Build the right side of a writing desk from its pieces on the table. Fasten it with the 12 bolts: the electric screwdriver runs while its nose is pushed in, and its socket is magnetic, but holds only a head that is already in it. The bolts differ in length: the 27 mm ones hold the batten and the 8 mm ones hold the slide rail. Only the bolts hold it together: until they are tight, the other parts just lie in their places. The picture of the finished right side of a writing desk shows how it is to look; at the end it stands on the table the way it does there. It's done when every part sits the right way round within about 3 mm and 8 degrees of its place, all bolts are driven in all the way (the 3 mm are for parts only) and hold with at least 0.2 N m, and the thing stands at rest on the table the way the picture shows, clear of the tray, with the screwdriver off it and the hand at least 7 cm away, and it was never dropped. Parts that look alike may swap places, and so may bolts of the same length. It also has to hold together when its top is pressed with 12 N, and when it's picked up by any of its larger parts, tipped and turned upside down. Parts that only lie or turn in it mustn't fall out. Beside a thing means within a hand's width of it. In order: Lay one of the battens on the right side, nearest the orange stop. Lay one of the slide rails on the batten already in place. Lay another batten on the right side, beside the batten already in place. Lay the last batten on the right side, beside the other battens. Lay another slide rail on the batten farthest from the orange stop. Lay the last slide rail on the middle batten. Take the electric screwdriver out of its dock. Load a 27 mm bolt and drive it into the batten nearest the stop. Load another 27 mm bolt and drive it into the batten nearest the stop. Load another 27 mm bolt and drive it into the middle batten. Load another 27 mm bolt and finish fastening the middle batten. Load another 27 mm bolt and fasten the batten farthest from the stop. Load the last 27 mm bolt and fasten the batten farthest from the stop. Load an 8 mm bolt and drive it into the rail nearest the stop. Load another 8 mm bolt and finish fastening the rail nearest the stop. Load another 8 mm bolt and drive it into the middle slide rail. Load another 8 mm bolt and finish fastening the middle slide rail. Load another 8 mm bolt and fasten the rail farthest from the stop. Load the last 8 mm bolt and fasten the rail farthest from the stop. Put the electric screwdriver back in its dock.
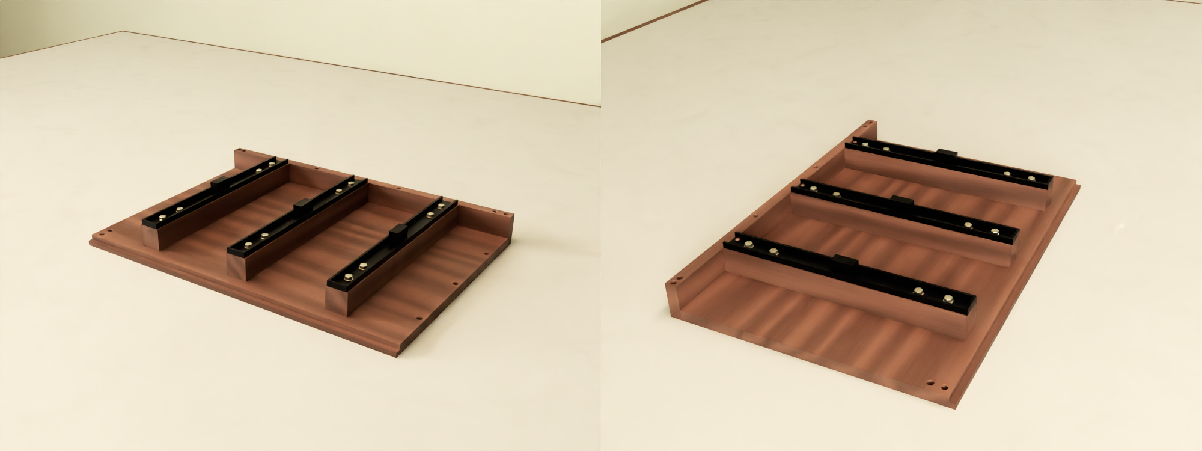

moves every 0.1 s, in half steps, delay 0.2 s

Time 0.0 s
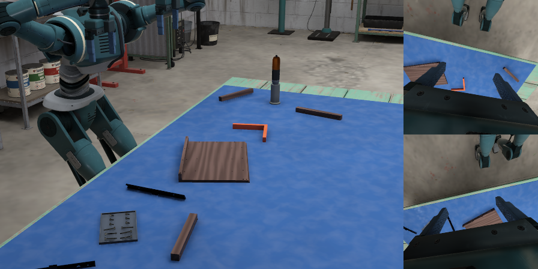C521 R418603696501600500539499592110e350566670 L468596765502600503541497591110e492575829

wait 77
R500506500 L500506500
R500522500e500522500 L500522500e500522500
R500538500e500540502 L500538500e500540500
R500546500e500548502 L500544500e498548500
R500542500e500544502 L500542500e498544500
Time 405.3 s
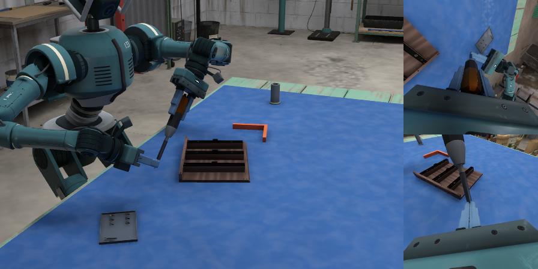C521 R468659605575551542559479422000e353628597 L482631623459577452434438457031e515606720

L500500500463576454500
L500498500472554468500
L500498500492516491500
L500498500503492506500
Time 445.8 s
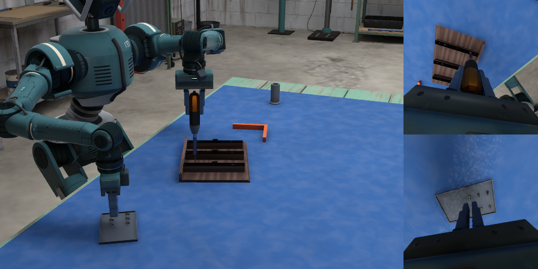C521 R442676564502600501488499599007e373619592 L496634641496600502400496497032e510594713

hold
hold
hold
hold
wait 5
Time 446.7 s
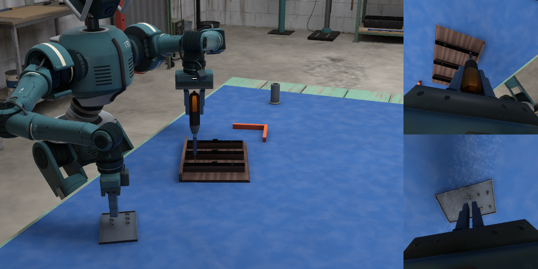C521 R442676564502600501488499599007e373619592 L496634641496600502400496497032e510594713

hold
hold
hold
hold
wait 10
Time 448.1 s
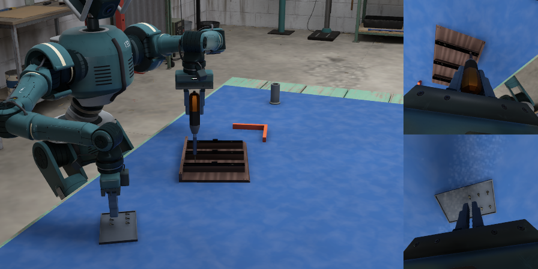C521 R442676564502600501488499599007e373619592 L496634641496600502400496497032e510594713

hold
hold
hold
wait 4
R500502500
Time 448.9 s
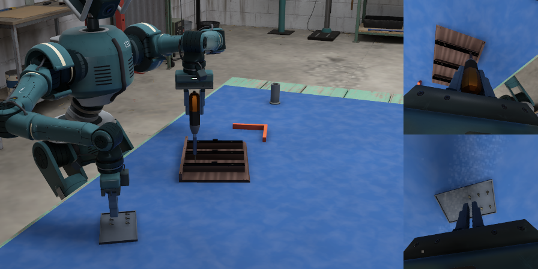C521 R442676564502600501488499599007e373619592 L496634641496600502400496497032e510594713

R500508500 L500502500
R500516500500498500500 L502504502
R500524500498496500500 L502508502
R500528502498496500500 L502508500
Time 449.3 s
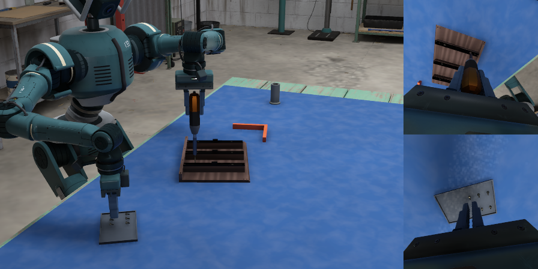C521 R442677564502600501488499599007e373619592 L496635641496600502400496497032e510594713

R500522502 L500508500
R500514500 L500504500
R500510500 L500502500
R500506500
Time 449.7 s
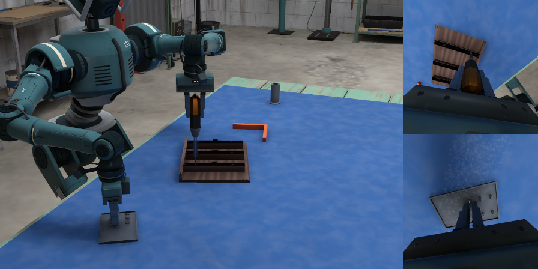C521 R442682564502600500486500599007e373621592 L496637641496600502400496497032e510595713

R500504500
hold
hold
R500502500500498500492
hold
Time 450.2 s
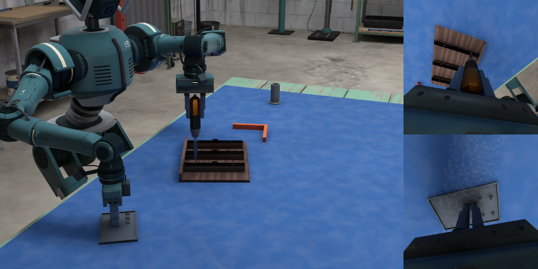C521 R442684564502600500486500599007e373622592 L496637641496600502400496497032e510596713

hold
hold
hold
hold
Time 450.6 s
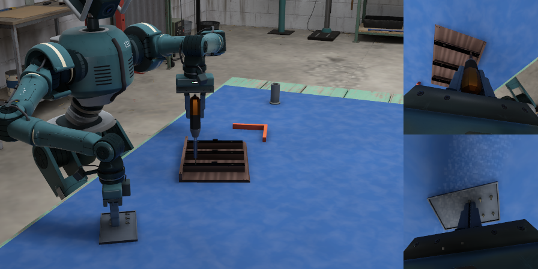C521 R442684564502600500485500599002e374622592 L496637641496600502400496497032e510596713

hold
hold
hold
hold
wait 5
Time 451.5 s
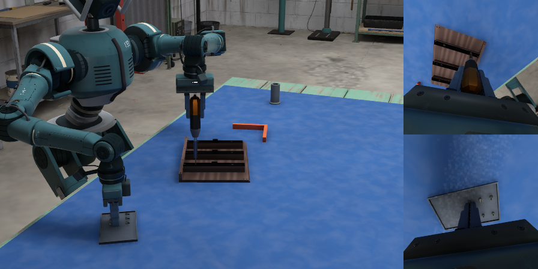C521 R442684564502600500485500599002e374622592 L496637641496600502400496497032e510596713

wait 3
R500498500 L500500500
R500492500 L500504502
R500482500 L500506502
R500472500 L498510502
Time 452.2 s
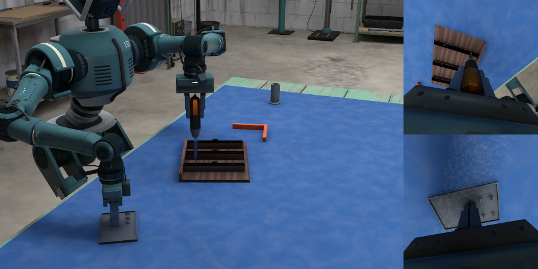C521 R442684564502600500485500599002e374622592 L496638641496600502400496497032e510596713

R500470500 L496512501
R500474500e500484498 L498510500
R500482500 L498506500
R500492500 L500504502
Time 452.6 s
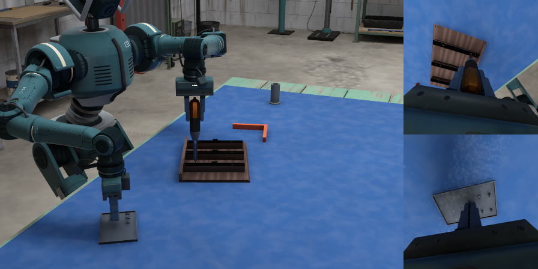C521 R442678564502600500485500599002e373620592 L496640642496600501400496497032e511597714

L500504502
L500502500
L500502500
hold
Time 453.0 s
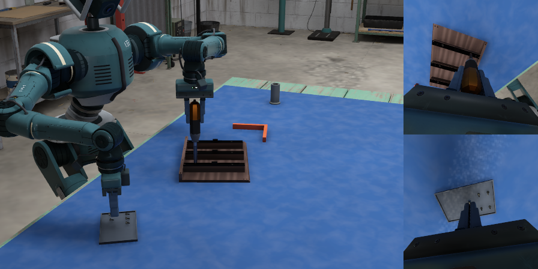C521 R442676564502600500485500599002e373618592 L496642642496600501400496497032e511598714

hold
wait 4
L504500499
L506500497
L500500498
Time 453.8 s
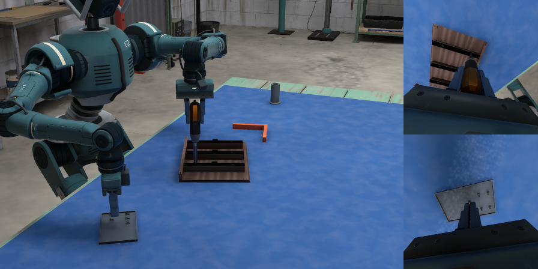C521 R442676564502600500485500599002e373618592 L496642642496600501400496497032e511598714

L494500499
L498500502
L507500503
L504500499
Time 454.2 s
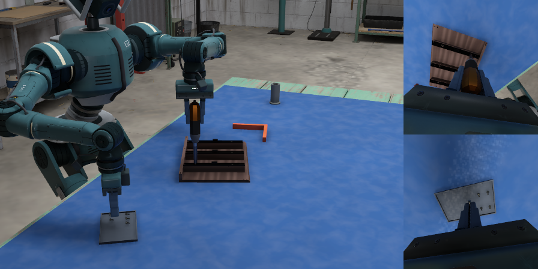C521 R442676564502600500485500599002e373618592 L496642641496600502400496497032e511598714

L497500496
L498500500
L501500506
L503500504
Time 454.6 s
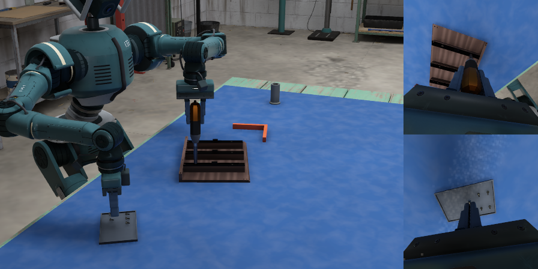C521 R442676564502600500485500599002e373618592 L496642641496600502400496497032e511598714

L500502498
hold
hold
hold
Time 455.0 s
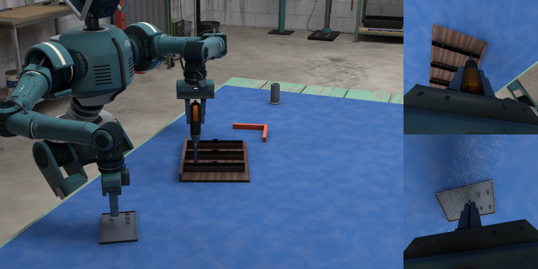C521 R442676564502600500485500599002e373618592 L496642642496600501400496497032e511598714

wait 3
L500504500
L500506500
L500508500
hold
R500500500 L502506500
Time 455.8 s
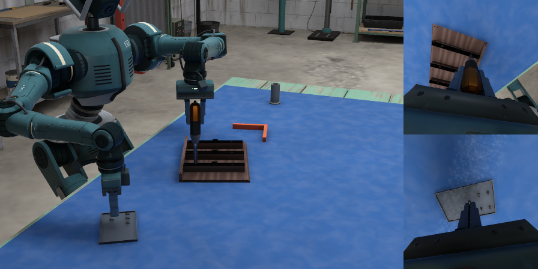C521 R442676564502600500485500599002e373618592 L496642642496600501400496497032e511598714

L502508500
hold
hold
hold
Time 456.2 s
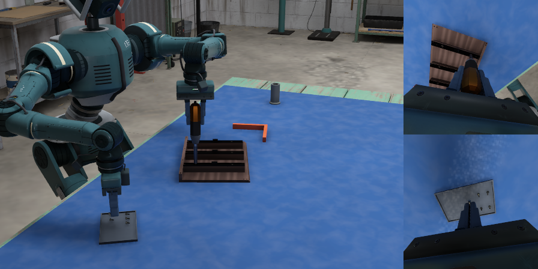C521 R442676564502600500485500599002e373618592 L496643641495600501400496497032e511598714

hold
L500508500
hold
hold
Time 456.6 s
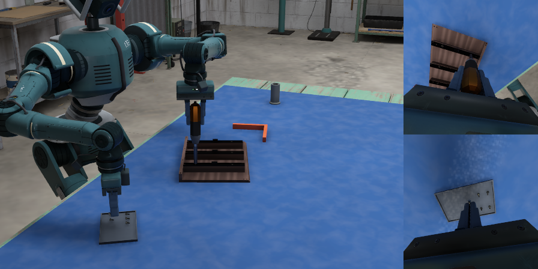C521 R442676564502600500485500599002e373618592 L496643641495600501400496497032e511598714

hold
hold
hold
hold
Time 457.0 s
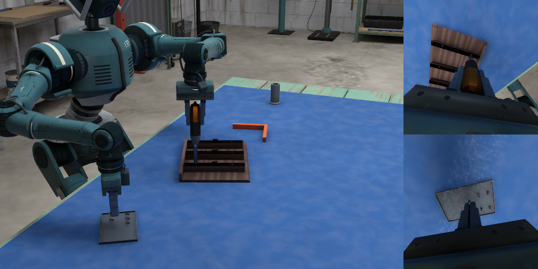C521 R442676564502600500485500599002e373618592 L496643641496600501400496497032e511598714

hold
hold
L500508500
L500510500
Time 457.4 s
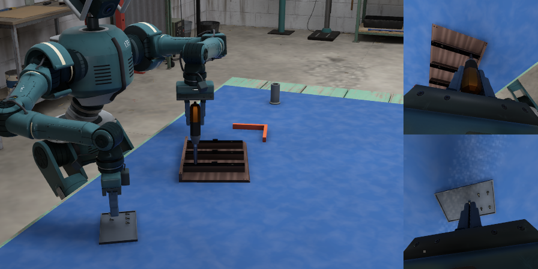C521 R442676564502600500485500599002e373618592 L496643641496600501400496497032e511598714

L502510500
L502510500
hold
L500510500
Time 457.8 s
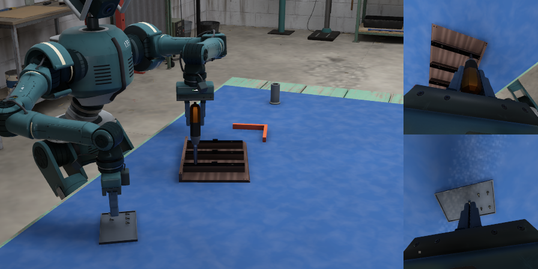C521 R442676564502600500485500599002e373618592 L496643641496600502400496497032e511599714

hold
hold
L502510500
hold
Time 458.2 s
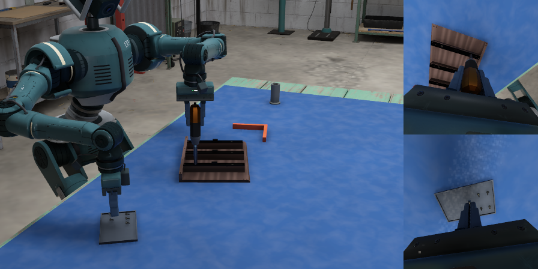C521 R442676564502600500485500599002e373618592 L496644641496600501400496497032e511599714

hold
L500512500
hold
hold
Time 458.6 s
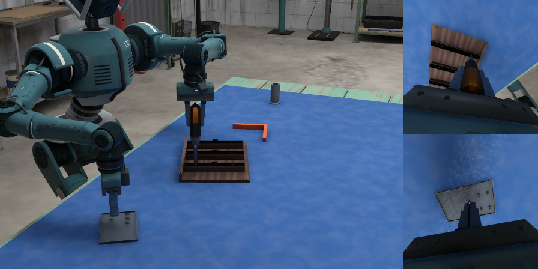C521 R442676564502600500485500599002e373618592 L496644641496600502400496497032e511599714

L502510500
hold
hold
L500510500
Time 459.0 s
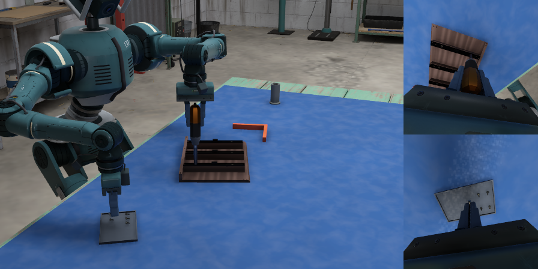C521 R442676564502600500485500599002e373618592 L496644641496600502400496497032e511599714

hold
L502512500
hold
hold
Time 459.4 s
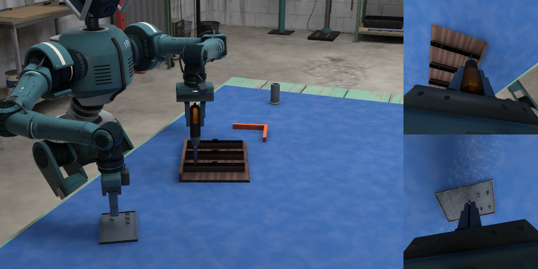C521 R442676564502600500485500599002e373618592 L496644641496600502400496497032e511599714

hold
hold
hold
hold
